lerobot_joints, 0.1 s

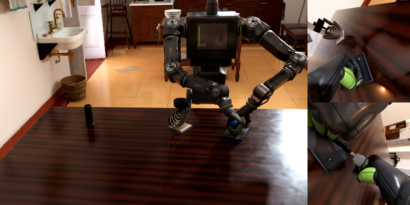R joints 57 0 -71 57 41 -51 -33, 595 75 38, 44 -27 -86, 21 96 -19, 0, tips 35 63 103, 20 37 69, 6 36 69, -9 31 65, -22 30 63. L joints 54 43 -80 91 88 -52 -69, 441 139 1, 19 6 -98, 22 97 10, 0, tips 18 -42 106, 19 -51 107, 6 -45 63, -10 -43 57, -22 -41 51. Torso joints 433. Base. Camera 1986 -103 828, -91 -11 -40, -11 99 -4
{"right_j1.pos": 57.1, "right_j2.pos": -0.4, "right_j3.pos": -70.5, "right_j4.pos": 56.8, "right_j5.pos": 40.9, "right_j6.pos": -51.4, "right_j7.pos": -33.3, "right_grip.pos": 0, "right_thumb_x.pos": 35.1, "right_thumb_y.pos": 63.4, "right_thumb_z.pos": 102.6, "right_index_x.pos": 20.1, "right_index_y.pos": 36.7, "right_index_z.pos": 69.5, "right_middle_x.pos": 5.9, "right_middle_y.pos": 35.5, "right_middle_z.pos": 69.3, "right_ring_x.pos": -9.0, "right_ring_y.pos": 30.8, "right_ring_z.pos": 64.9, "right_little_x.pos": -21.6, "right_little_y.pos": 29.8, "right_little_z.pos": 62.7, "left_j1.pos": 53.7, "left_j2.pos": 43.3, "left_j3.pos": -79.7, "left_j4.pos": 90.8, "left_j5.pos": 88.4, "left_j6.pos": -52.0, "left_j7.pos": -69.3, "left_grip.pos": 0, "left_thumb_x.pos": 17.6, "left_thumb_y.pos": -41.6, "left_thumb_z.pos": 106.4, "left_index_x.pos": 19.3, "left_index_y.pos": -50.6, "left_index_z.pos": 107.5, "left_middle_x.pos": 6.4, "left_middle_y.pos": -44.9, "left_middle_z.pos": 63.5, "left_ring_x.pos": -10.1, "left_ring_y.pos": -42.9, "left_ring_z.pos": 56.6, "left_little_x.pos": -21.7, "left_little_y.pos": -41.4, "left_little_z.pos": 51.2, "t1.pos": 432.8, "forward.pos": 0.0, "left.pos": 0.0, "turn_left.pos": 0.0}

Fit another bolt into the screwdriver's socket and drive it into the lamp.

{"right_j1.pos": 56.8, "right_j2.pos": -0.3, "right_j3.pos": -70.6, "right_j4.pos": 57.5, "right_j5.pos": 40.6, "right_j6.pos": -51.8, "right_j7.pos": -32.8, "right_grip.pos": 0, "right_thumb_x.pos": 34.1, "right_thumb_y.pos": 65.0, "right_thumb_z.pos": 101.9, "right_index_x.pos": 21.5, "right_index_y.pos": 43.7, "right_index_z.pos": 55.5, "right_middle_x.pos": 5.8, "right_middle_y.pos": 44.5, "right_middle_z.pos": 56.3, "right_ring_x.pos": -10.0, "right_ring_y.pos": 41.8, "right_ring_z.pos": 55.0, "right_little_x.pos": -21.4, "right_little_y.pos": 38.9, "right_little_z.pos": 47.7, "left_j1.pos": 53.6, "left_j2.pos": 43.3, "left_j3.pos": -79.8, "left_j4.pos": 90.7, "left_j5.pos": 88.4, "left_j6.pos": -52.0, "left_j7.pos": -69.4, "left_grip.pos": 0, "left_thumb_x.pos": 21.6, "left_thumb_y.pos": -62.7, "left_thumb_z.pos": 90.4, "left_index_x.pos": 24.3, "left_index_y.pos": -31.6, "left_index_z.pos": 91.5, "left_middle_x.pos": 6.4, "left_middle_y.pos": -44.3, "left_middle_z.pos": 63.6, "left_ring_x.pos": -10.2, "left_ring_y.pos": -42.6, "left_ring_z.pos": 56.3, "left_little_x.pos": -21.4, "left_little_y.pos": -41.5, "left_little_z.pos": 51.2, "t1.pos": 432.7, "forward.pos": 0.0, "left.pos": 0.0, "turn_left.pos": 0.0}
